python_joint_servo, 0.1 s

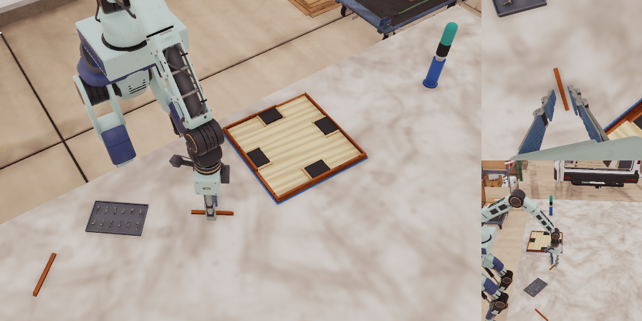R joints 11 52 7 91 -9 38 -53, 570 -54 29, 0 0 -100, -80 59 0, 32. Torso joints 355. Base. Camera 1208 -375 1099, -53 34 -78, 56 83 -1
arm.servo_j([0.189, 0.905, 0.127, 1.588, -0.163, 0.659, -0.917])
arm.gripper.move(0.032)
torso.move(0.355)
base.move(0.000, 0.000, 0.000)

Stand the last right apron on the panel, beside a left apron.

arm.servo_j([0.189, 0.911, 0.126, 1.586, -0.163, 0.654, -0.917])
arm.gripper.move(0.019)
